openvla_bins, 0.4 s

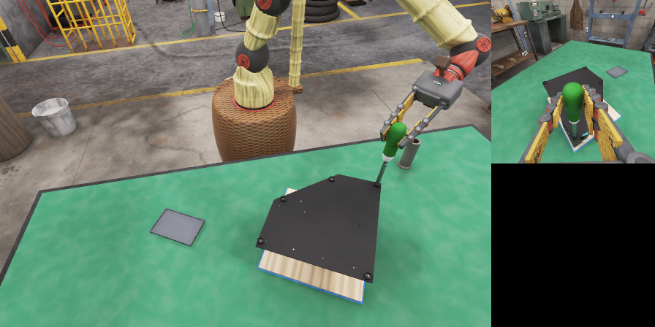R 363 -67 706, -66 75 -3, -62 -53 58, 35. Base. Camera 776, -6 -71 -70

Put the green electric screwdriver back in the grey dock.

146 96 128 127 119 120 50 128 128 128
